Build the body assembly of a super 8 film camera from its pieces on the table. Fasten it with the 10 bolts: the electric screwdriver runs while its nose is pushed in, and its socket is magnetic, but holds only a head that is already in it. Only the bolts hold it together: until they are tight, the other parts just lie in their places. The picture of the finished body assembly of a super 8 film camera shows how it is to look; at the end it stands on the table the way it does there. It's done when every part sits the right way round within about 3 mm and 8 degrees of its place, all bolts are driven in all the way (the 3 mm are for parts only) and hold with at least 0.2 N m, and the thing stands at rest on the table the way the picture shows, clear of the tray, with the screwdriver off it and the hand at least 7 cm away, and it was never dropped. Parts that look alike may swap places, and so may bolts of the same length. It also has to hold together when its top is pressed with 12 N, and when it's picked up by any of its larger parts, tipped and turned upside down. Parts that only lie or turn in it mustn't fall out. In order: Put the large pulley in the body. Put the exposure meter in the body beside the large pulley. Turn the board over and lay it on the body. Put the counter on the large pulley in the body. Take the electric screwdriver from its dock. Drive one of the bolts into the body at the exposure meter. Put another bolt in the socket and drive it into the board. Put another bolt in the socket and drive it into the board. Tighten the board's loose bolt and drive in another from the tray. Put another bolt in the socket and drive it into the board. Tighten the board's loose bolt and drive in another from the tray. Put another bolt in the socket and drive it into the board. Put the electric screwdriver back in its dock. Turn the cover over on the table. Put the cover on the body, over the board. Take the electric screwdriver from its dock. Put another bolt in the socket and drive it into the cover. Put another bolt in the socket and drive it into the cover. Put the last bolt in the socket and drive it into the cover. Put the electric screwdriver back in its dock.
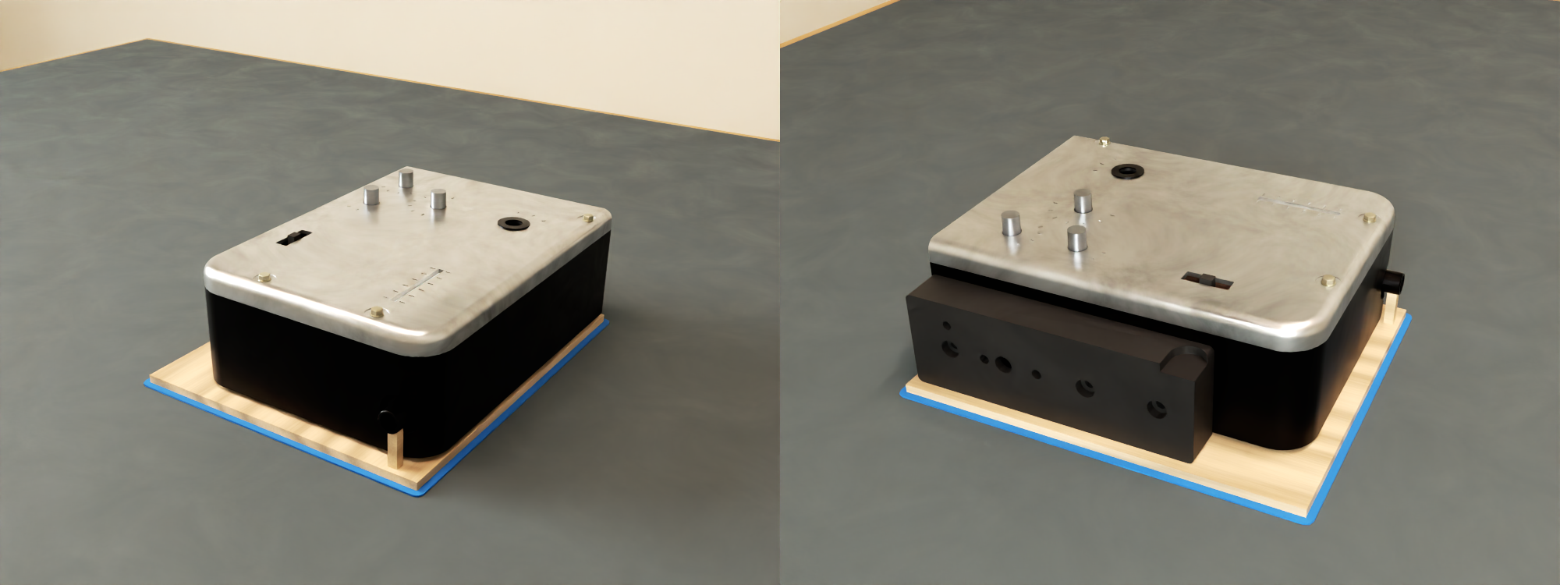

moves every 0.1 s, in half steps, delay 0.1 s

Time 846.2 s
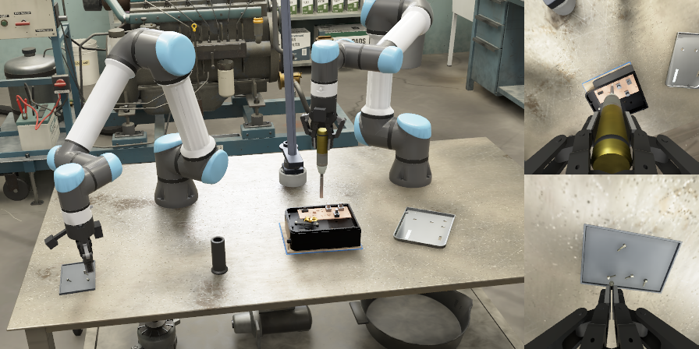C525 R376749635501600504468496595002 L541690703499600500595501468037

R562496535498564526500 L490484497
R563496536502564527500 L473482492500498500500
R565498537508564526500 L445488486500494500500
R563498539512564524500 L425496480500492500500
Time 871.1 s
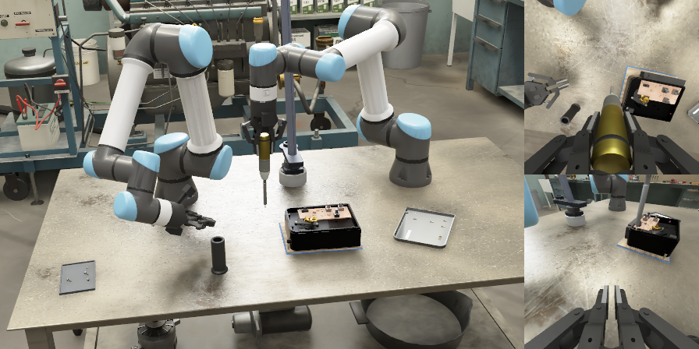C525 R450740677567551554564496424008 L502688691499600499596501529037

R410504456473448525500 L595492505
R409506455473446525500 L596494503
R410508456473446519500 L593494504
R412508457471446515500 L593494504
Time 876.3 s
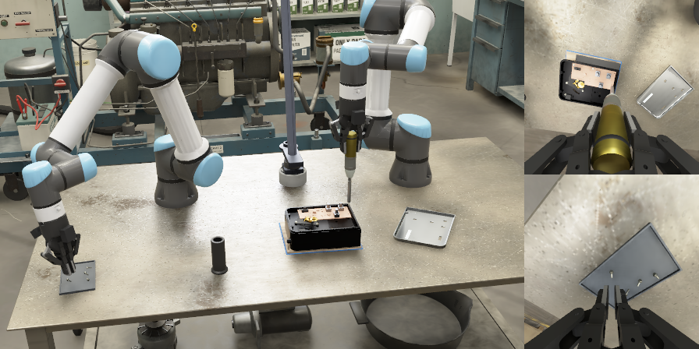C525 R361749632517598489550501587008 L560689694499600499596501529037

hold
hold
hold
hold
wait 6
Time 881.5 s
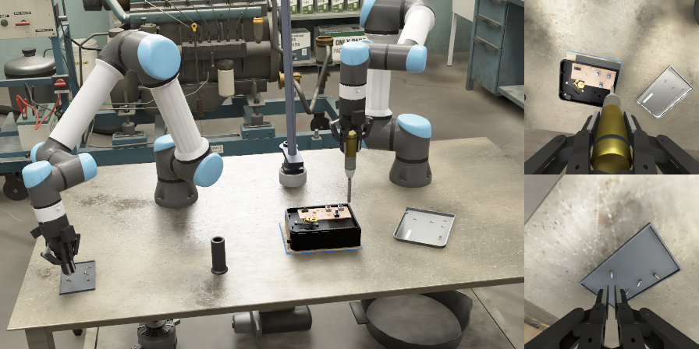C525 R361749632517598489550501587008 L560689694499600499596501529037

hold
hold
hold
hold
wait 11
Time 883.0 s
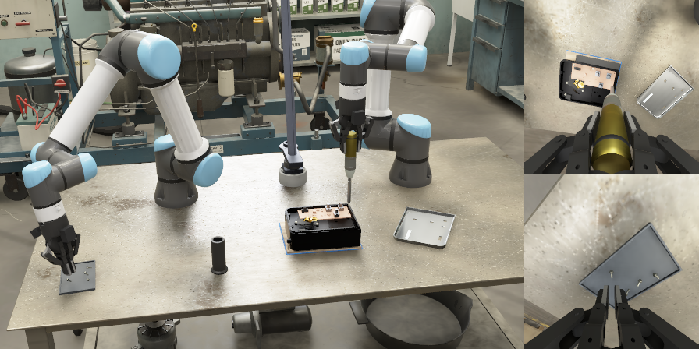C525 R361749632517598489550501587008 L560689694499600499596501529037

hold
hold
hold
hold
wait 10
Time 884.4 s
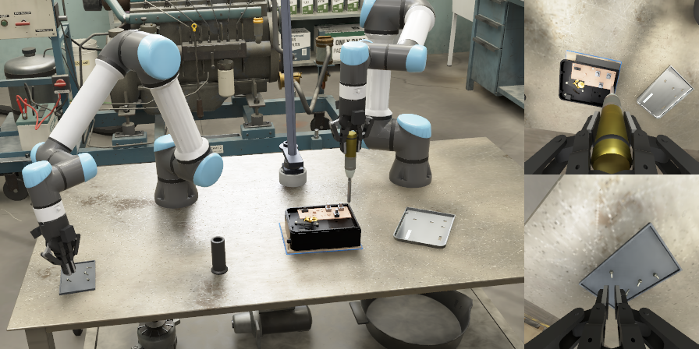C525 R361749632517598489550501587008 L560689694499600499596501529037

hold
hold
hold
hold
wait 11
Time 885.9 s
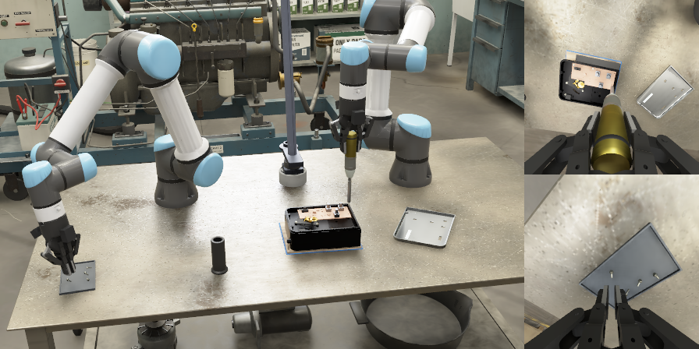C525 R361749632517598489550501587008 L560689694499600499596501529037

hold
hold
hold
hold
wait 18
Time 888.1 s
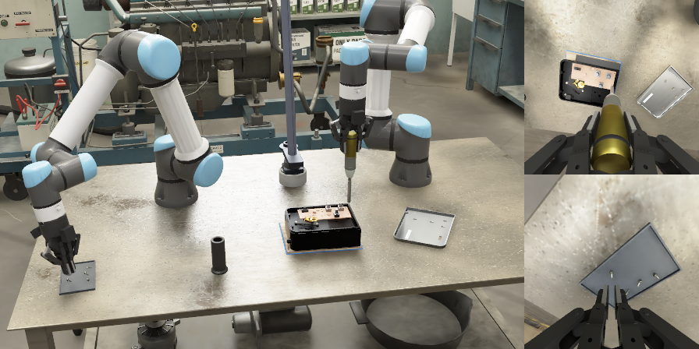C525 R361749632517598489550501587008 L560689694499600499596501529037

hold
hold
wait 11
R500508500500498500500 L500504500
R500520500500494500500 L500514500
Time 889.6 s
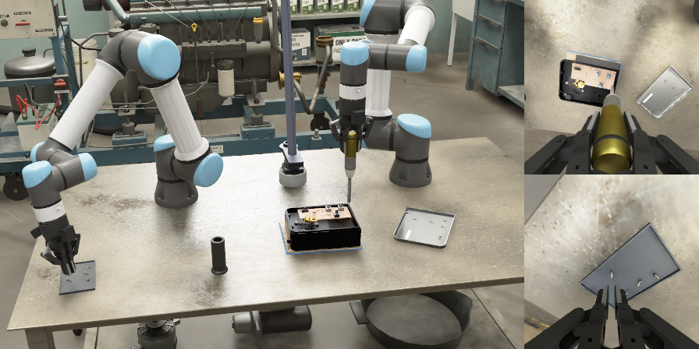C525 R361749632517598489550501587008 L560689694499600499596501529037

R501526498 L498522499
R500526497500496500500 L498524496
R498520499 L500518497
R499516502 L500512500
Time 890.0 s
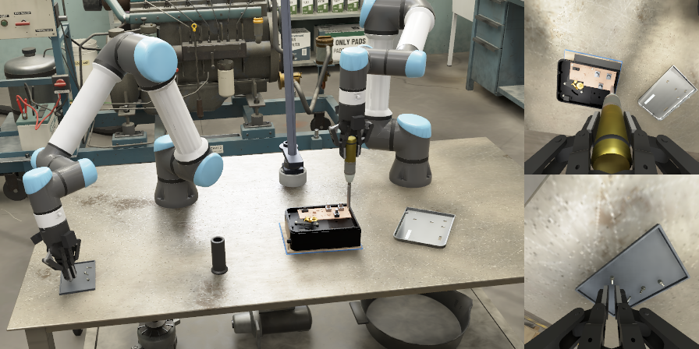C525 R361754631518598490547500588008 L560694694499600500596501529037

L500506500
R499502502 L500504500
R499502502 L500502500
R499504502500500500492 L500502500
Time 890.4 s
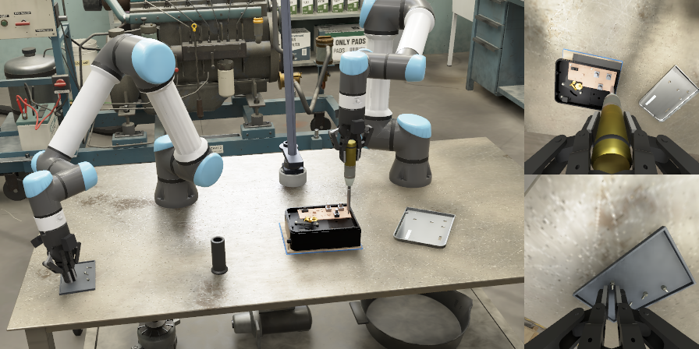C525 R361755632518598490547501588008 L560696693499600499596501529037

L502500501
R500504500 L503500500
L501500498
L500500497
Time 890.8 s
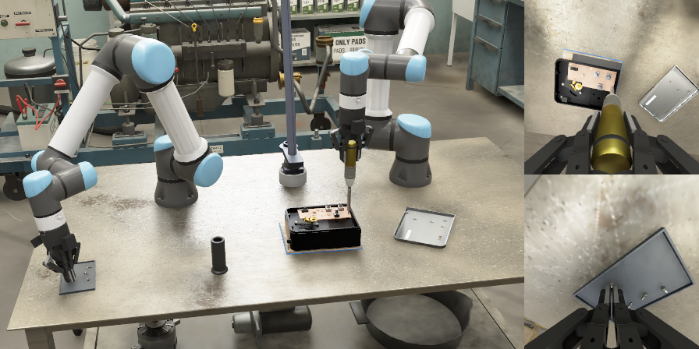C525 R361755632518598490547501588002 L561696693499600499596501529037

L498498499
L497498500
L498498503
L502498504
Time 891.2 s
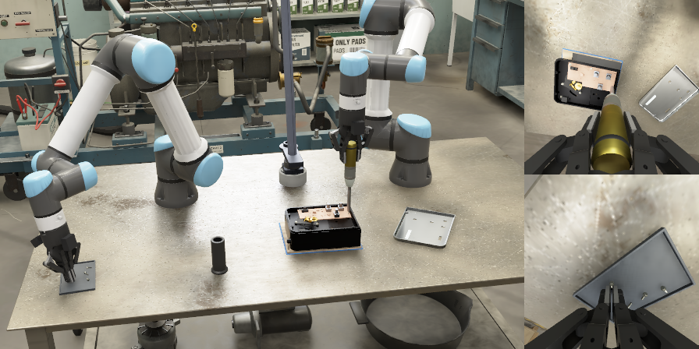C525 R361755632518598490547501588002 L560697693500600499596501529037

hold
L503498500
L501498498
hold
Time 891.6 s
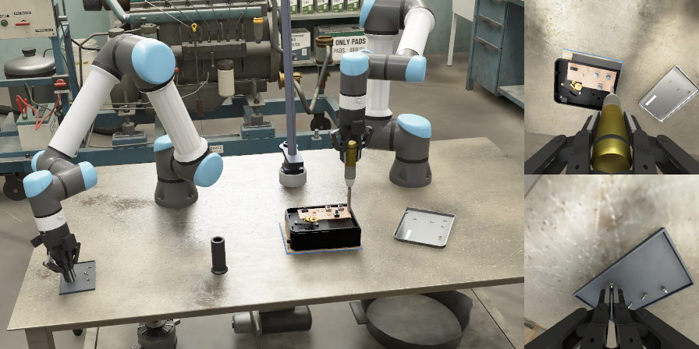C525 R361755632518598490547501588002 L561697694499600499596501529037

hold
hold
hold
hold
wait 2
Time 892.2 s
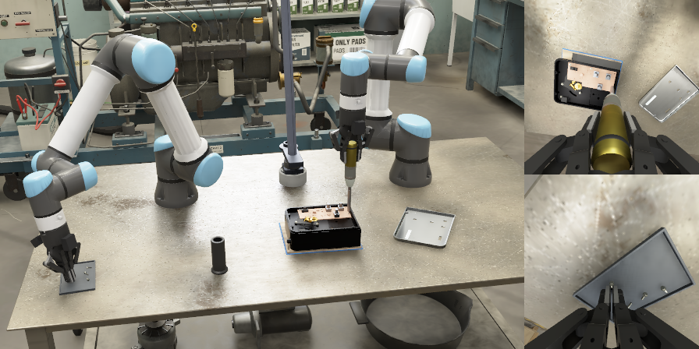C525 R361755632518598490547501588002 L561697694499600499596501529037

hold
hold
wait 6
L500500500
hold
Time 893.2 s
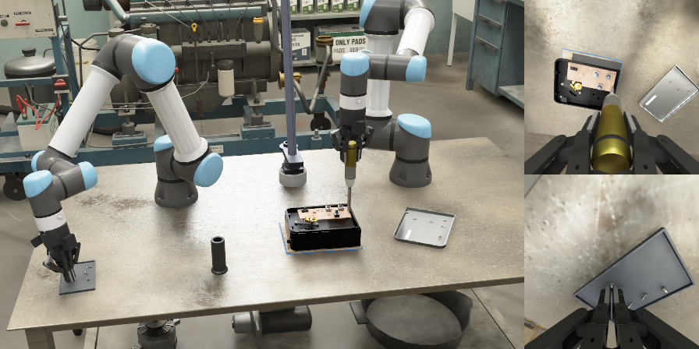C525 R361755632518598490547501588002 L561697694499600499596501529037

L500498500
hold
hold
hold
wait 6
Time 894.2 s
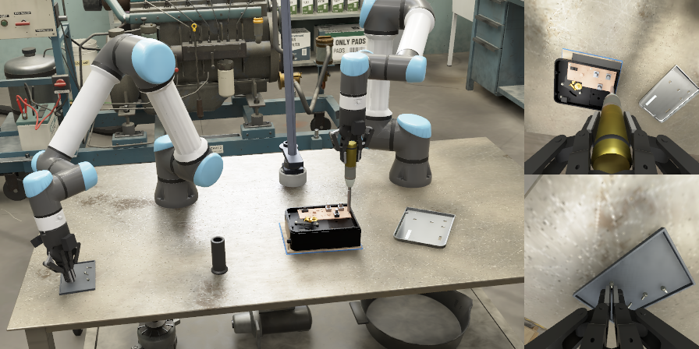C525 R361755632518598490547501588002 L561697694499600499596501529037

hold
hold
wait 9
L500500500
L501502498
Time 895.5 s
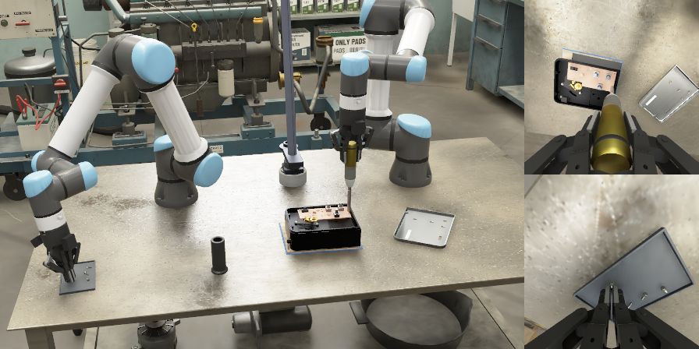C525 R361755632518598490547501588002 L561697694499600499596501529037

L503504500
L502502501
L499500502
L499500502
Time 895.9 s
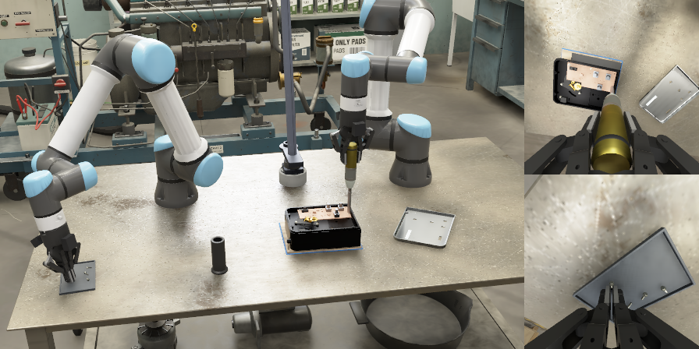C525 R361755632518598490547501588002 L561698694499600499596501529037

hold
L500500500
hold
hold
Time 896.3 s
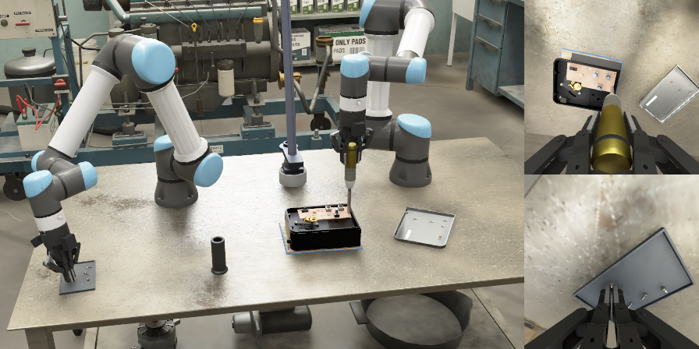C525 R361755632518598490547501588002 L561698694499600499596501529037

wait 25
L500504500
L500508500
L500508500
L500508500
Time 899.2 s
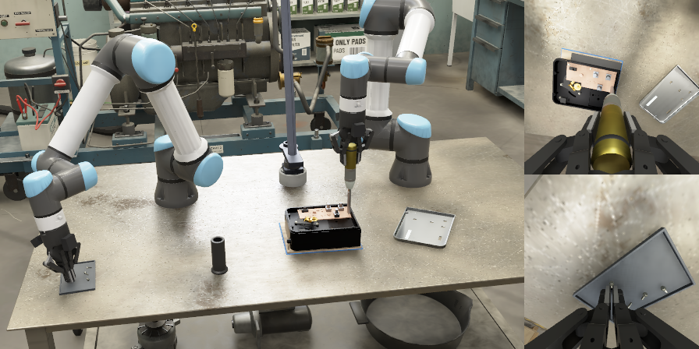C525 R361755632518598490547501588002 L561699693499600499596501529037

hold
hold
hold
hold
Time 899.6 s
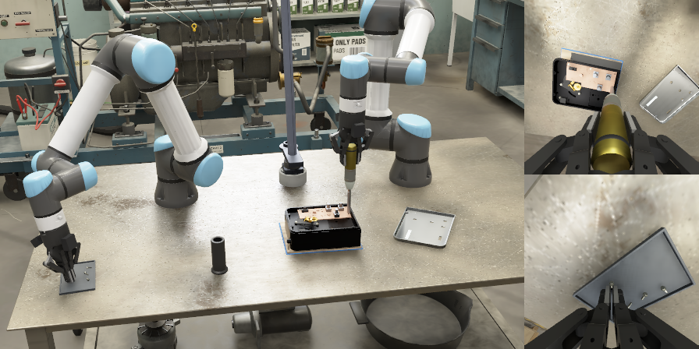C525 R361755632518598490547501588002 L561699693499600499596501529037

hold
hold
hold
hold
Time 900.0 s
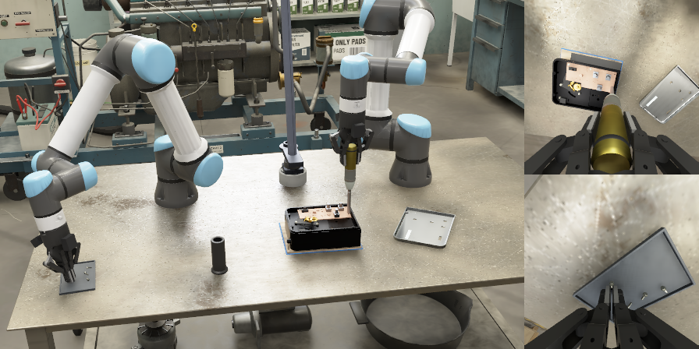C525 R361755632518598490547501588002 L561699694499600499596501529037

L500506500
hold
L502506501
hold
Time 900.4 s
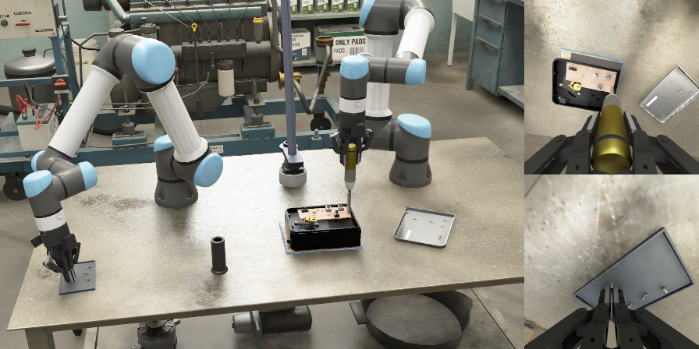C525 R361755632518598490547501588002 L561699694499600499596501529037

hold
L500506500
L500506500
hold
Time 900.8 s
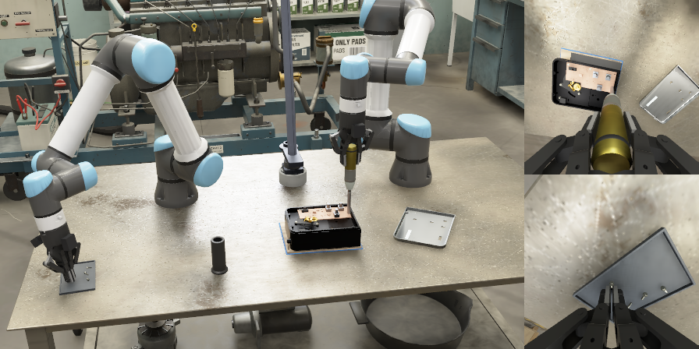C525 R361755632518598490547501588002 L561699693499600500596501529037

hold
hold
L500508500
hold
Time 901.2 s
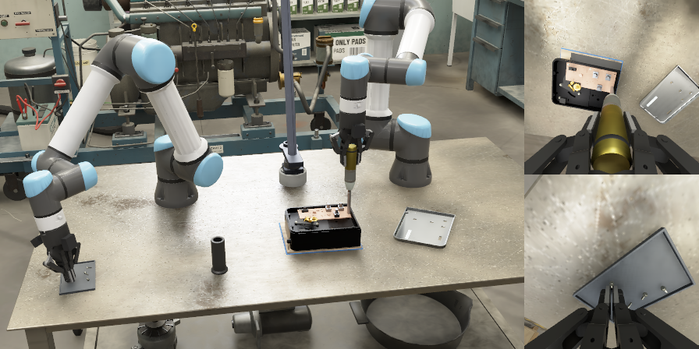C525 R361755632518598490547501588002 L561699694499600499596501529037

L500506500
hold
hold
hold
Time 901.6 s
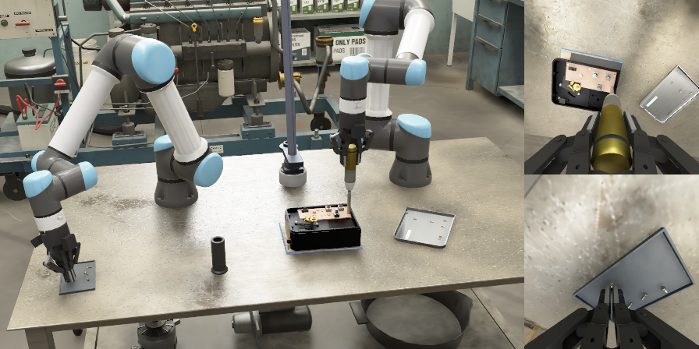C525 R361755632518598490547501588002 L561699694499600499596501529037

L500508500
hold
hold
hold
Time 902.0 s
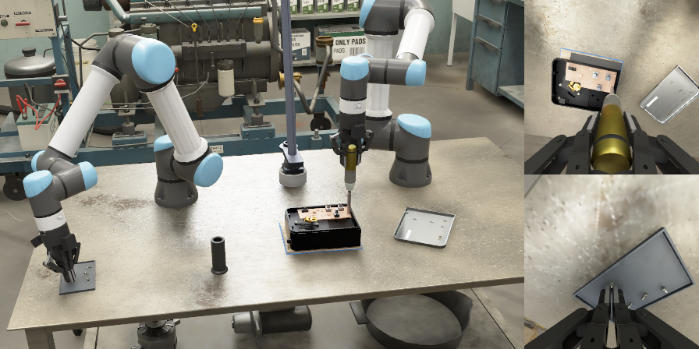C525 R361755632518598490547501588002 L561700693499600499596501529037

hold
hold
hold
hold
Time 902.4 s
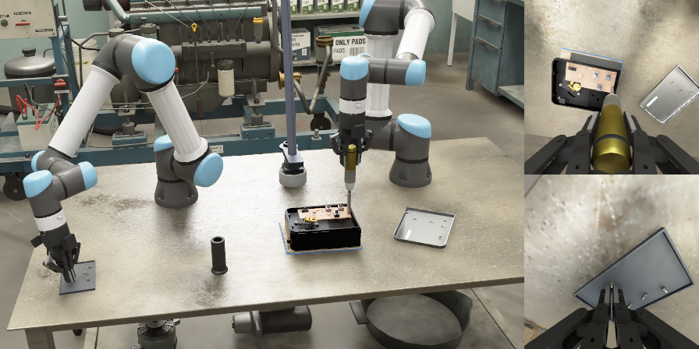C525 R361755632518598490547501588002 L561700693499600499596501529037

hold
hold
hold
hold
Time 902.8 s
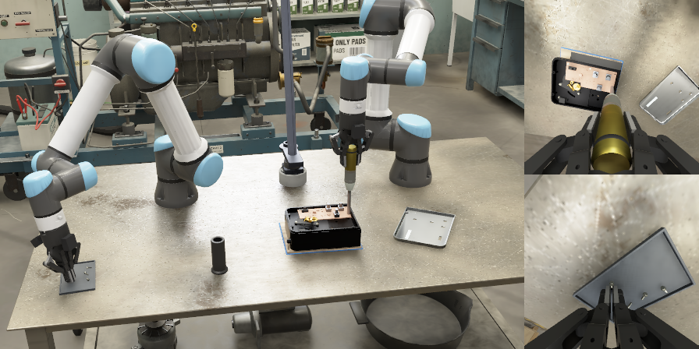C525 R361755632518598490547501588002 L561700693499600499596501530037

hold
hold
hold
hold
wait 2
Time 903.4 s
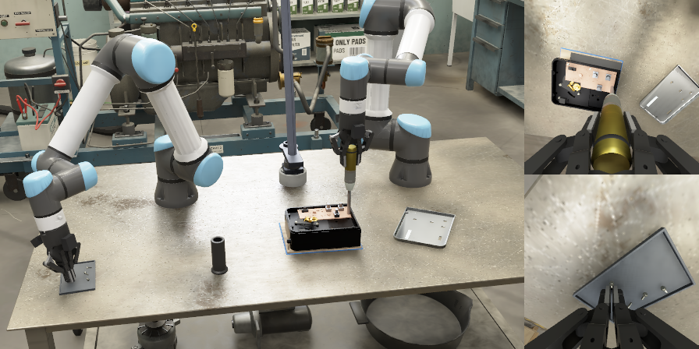C525 R361755632518598490547501588002 L561700693499600499596501529037

hold
L502498501
L500486503
L500468503
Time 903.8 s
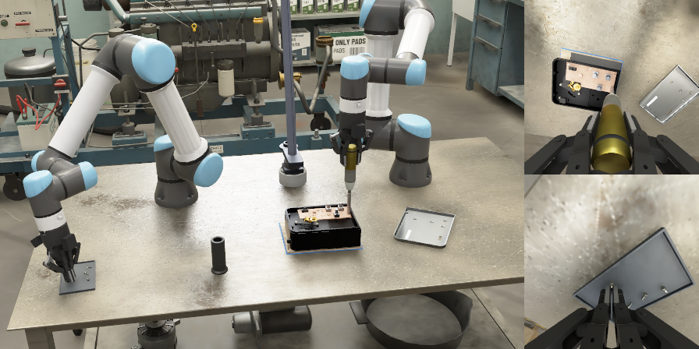C525 R361755632518598490547501588002 L561699694499600499596501529037

L499450502
L500452500
L500466500
L500484500
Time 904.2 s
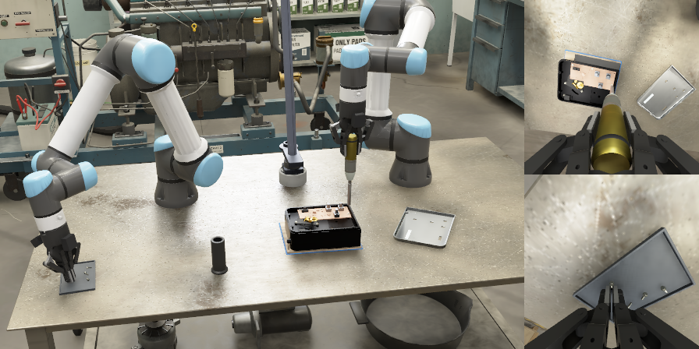C525 R361755632518598490547501588002 L561690694499600499596501529037

hold
L500498500
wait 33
R500502500 L500496500
R502490501 L497484500
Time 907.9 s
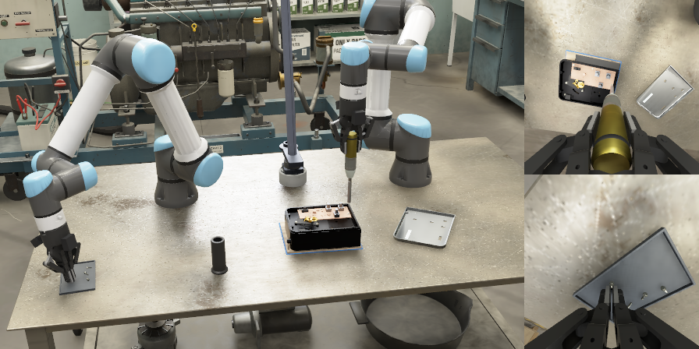C525 R361755632518598490547501588002 L561689694499600499596501529037

R506476505500502500500 L490472500500502500500
R526468515507516508500 L456476499500506500500
R550474526516532515500 L420490496500510500500
R572484535523544520500 L404500494500514500500
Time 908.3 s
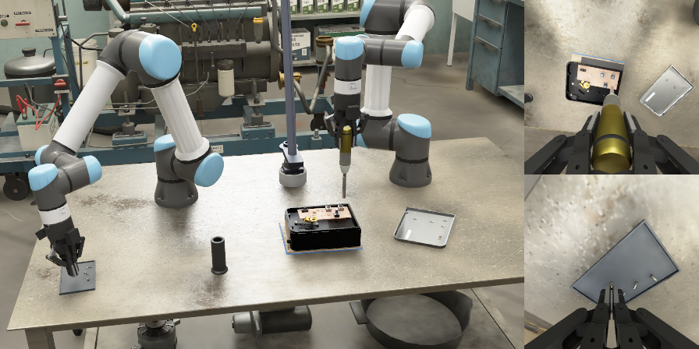C525 R366750635512599493557499582002 L552685694500600499597500525037

R582492541527550521500 L401500491499514502500
R583498543529554525500 L398498492500514503500
R580500544529554525500 L396498491500514503500
R584502545530554520500 L397500489500514503500
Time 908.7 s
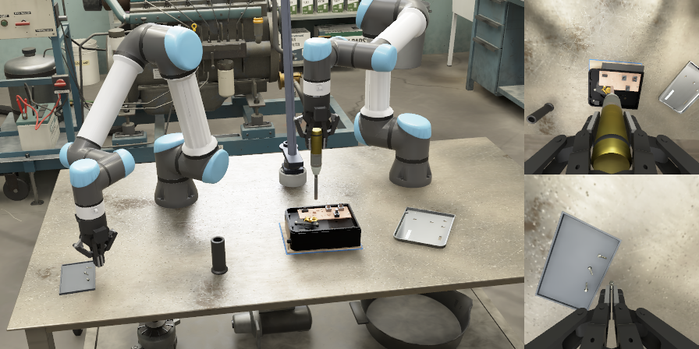C525 R384749644495599511585498553002 L529685692500600500599500515037

R585498543532552514500 L401500487499514502500
R587496544535552510500 L402502490499514502500
R587494544536554505500 L402502496500514503500
R590494547537554501500 L398500495500516503500
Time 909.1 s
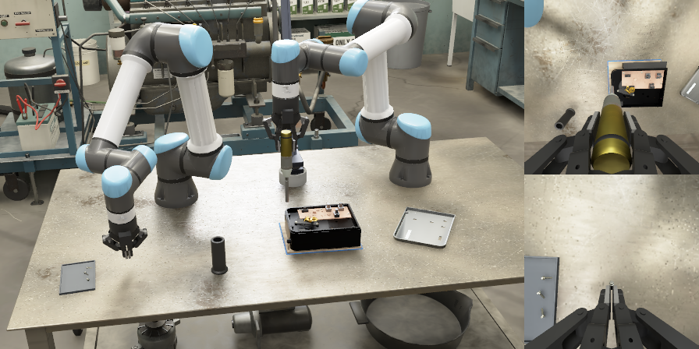C525 R400749652495594533598498521002 L511686690500600499600500505037

R590494547537554498500 L396498493500516500500
R589494546538554496500 L399502490500514500500
R591496545538554494500 L401504487499512502500
R591492545536556490500 L410508489500512503500
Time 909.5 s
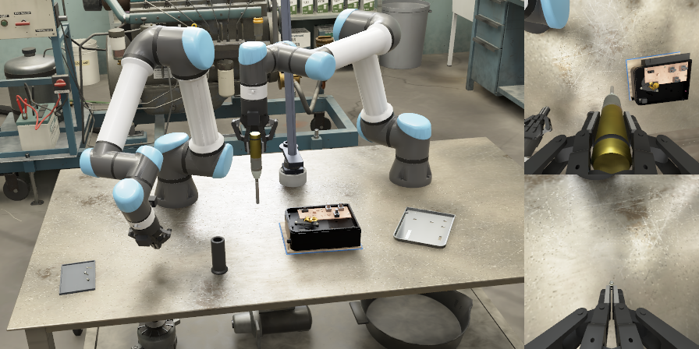C525 R422747664516580557597498475002 L486686688500600499600500493037

R591490545534556486500 L424510494500512503500
R591490542531556479500 L450514497
R591494542530556475500 L473520499
R589492538528556474500 L491514498
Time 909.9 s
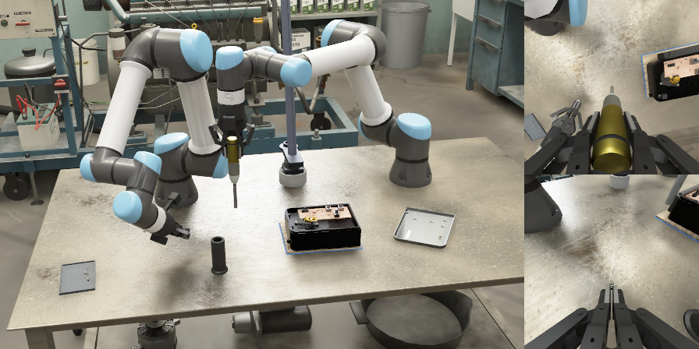C525 R442746673550562561579497438002 L474690688499600500599501488037

R587490534525556474500 L498504499500502500500
R584490535521550479500
R580490534518538483500
R573492533513526487500
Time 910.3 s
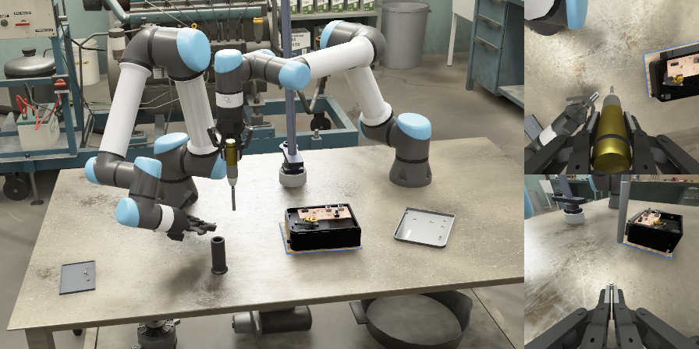C525 R460744681577543548553500415002 L474691688499600500599501487037

R561494529506516492500
R546496523
R531498516501504498500
R517498508
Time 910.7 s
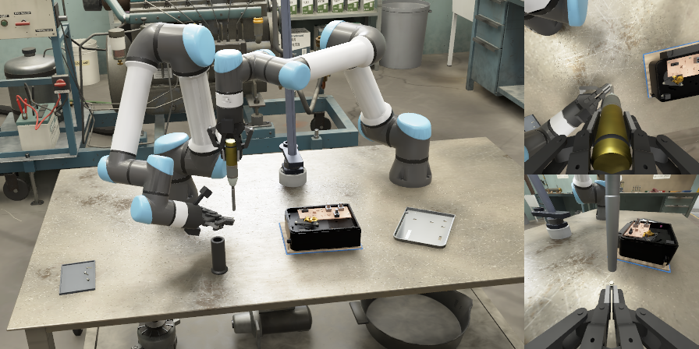C525 R471743686581539543547501412002 L473691688499600500599501487037

hold
hold
hold
R500500500
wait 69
L502500501500494500500
L504502501500484500500
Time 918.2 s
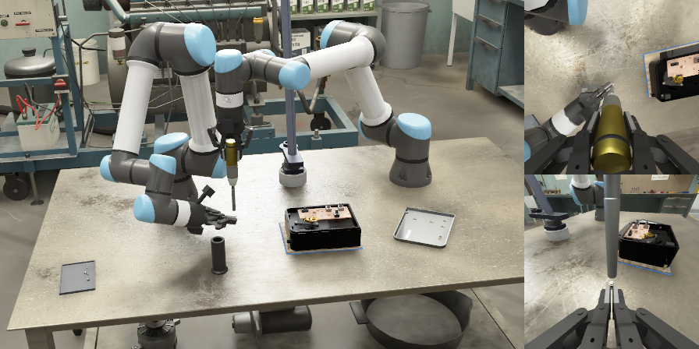C525 R472743686582539543546500411002 L474691688499600500599501488037

L504506501500474500500
L503506502500468500500
L505506504500466500500
L503504502500466500500
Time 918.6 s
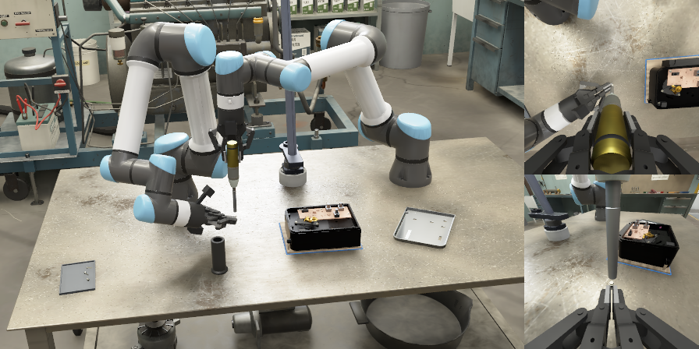C525 R472743686582539543546500411002 L474692688499600500600501508037

L502508501500470500500
L500510503500482500500
R500498500 L500510503500492500500
hold
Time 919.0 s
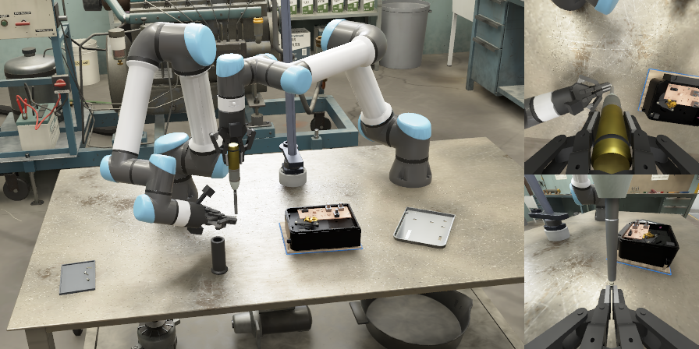C525 R472743686582539543546501411002 L475694688499600499597501525037

hold
hold
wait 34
L498498499
L497500498
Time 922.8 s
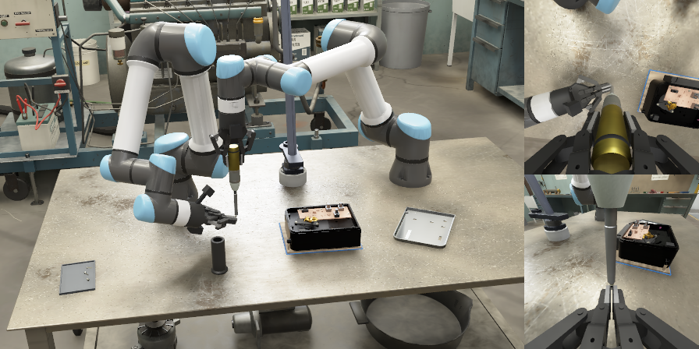C525 R472743686582539543546500411002 L475695688499600499596501527037

L498502496
hold
L502500501
hold
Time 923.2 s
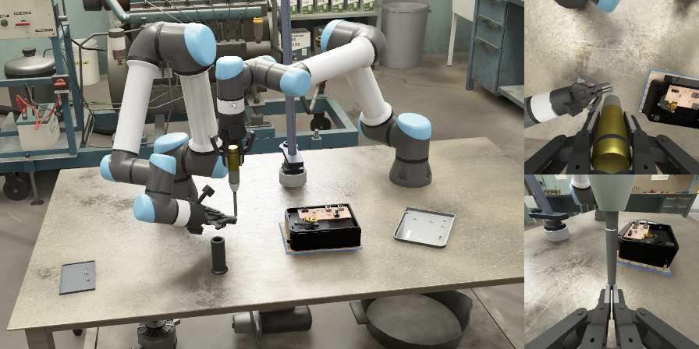C525 R472743686582539543546501411002 L475696688499600500596501527037

L503498500
L501498498
hold
hold
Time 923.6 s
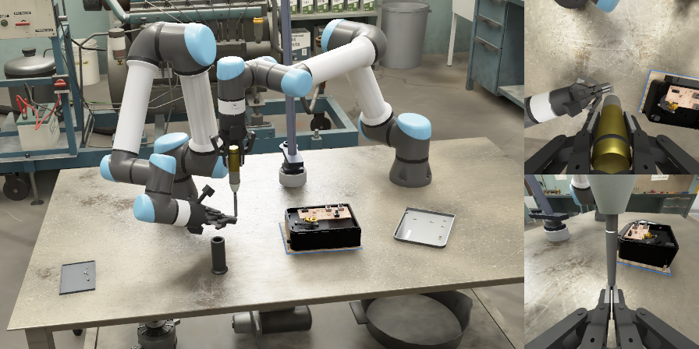C525 R472743686582539543546501411002 L475696688499600500596501527037

L500498500
L500500500
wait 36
R500500500500500500514
R500500500500500500503
